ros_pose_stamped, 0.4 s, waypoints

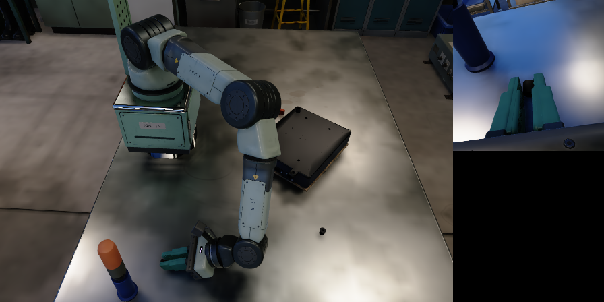R 84 -462 19, -92 0 -40, 0 100 0, 15. Camera 266 -872 831, -5 70 -71, 100 7 -1
pose: {position: {x: 0.0840, y: -0.4617, z: 0.0188}, orientation: {x: -0.001, y: -0.838, z: 0.001, w: 0.546}}
gripper: {position: 0.0145}

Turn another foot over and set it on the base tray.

pose: {position: {x: 0.0839, y: -0.4612, z: 0.0236}, orientation: {x: 0.000, y: -0.838, z: 0.001, w: 0.546}}
gripper: {position: 0.0119}
